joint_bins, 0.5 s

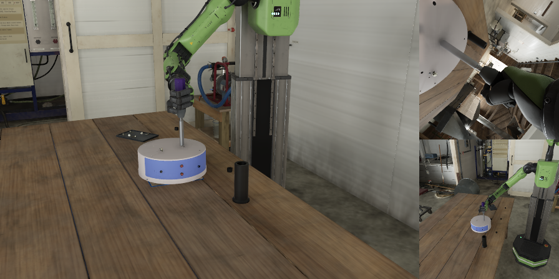R joints -3 45 88 -6 -45, 577 -493 236, 73 -68 -11, 67 74 -10, 0, tips 35 64 103, 20 37 69, 6 36 69, -9 33 64. Torso joints 778. Base. Camera 1751 -574 508, -94 16 -31, 17 98 -1

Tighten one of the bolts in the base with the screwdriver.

128 128 127 129 128 1 128 128 128 128 128 128 128 128 128 128 128 129 128 128 128 128
